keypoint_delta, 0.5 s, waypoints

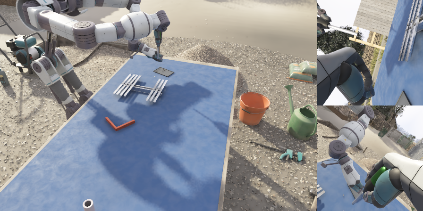R 8 626 1581, 1 98 19, 4 -19 98, 21, tips 22 35 153, 34 77 155, 9 77 154. L 31 827 1710, 73 66 18, -54 40 74, 0, tips 24 -50 133, 28 -65 135, 9 -54 84. Base. Camera 968, 1 59 81, 100 -2 0

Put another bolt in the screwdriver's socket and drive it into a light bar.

R523505580497497514484502484t505528491i497480493m500491496 L475529502563406466546409459t501497499i501503499m500500500 B500500500
